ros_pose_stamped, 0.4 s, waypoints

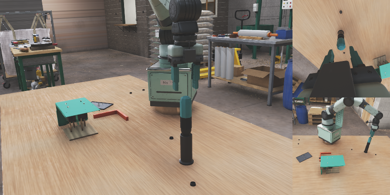R -151 516 264, 1 -1 -100, 88 48 0, 52. Camera -294 1335 479, 30 -91 -29, -95 -30 -5
pose: {position: {x: -0.1506, y: 0.5160, z: 0.2641}, orientation: {x: 0.509, y: 0.861, z: -0.001, w: 0.005}}
gripper: {position: 0.0521}

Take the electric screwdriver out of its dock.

pose: {position: {x: -0.1511, y: 0.5158, z: 0.2501}, orientation: {x: 0.510, y: 0.860, z: 0.000, w: 0.000}}
